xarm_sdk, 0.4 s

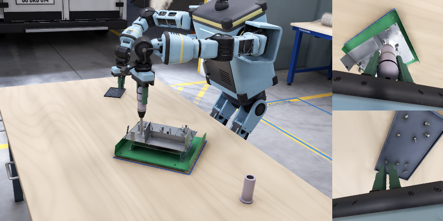R 456 -409 787, 1 -6 -100, 100 4 1, 8. L 649 316 1000, -2 0 -100, 0 -100 0, 36. Base. Camera 1231 1580 1546, -44 -81 -39, -89 46 6
right.set_servo_cartesian([455.9, -408.8, 787.2, 179.6, 3.6, 92.1])
right.set_gripper_position(61)
left.set_servo_cartesian([649.5, 316.1, 1000.3, -180.0, 1.0, 0.3])
left.set_gripper_position(277)
base.move(0.0, 0.0, 0.0)

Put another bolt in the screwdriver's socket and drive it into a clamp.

right.set_servo_cartesian([455.4, -408.9, 777.2, 179.6, 3.6, 93.1])
right.set_gripper_position(84)
left.set_servo_cartesian([649.3, 315.5, 998.3, -180.0, 1.0, 0.3])
left.set_gripper_position(0)
base.move(0.0, 0.2, 0.0)
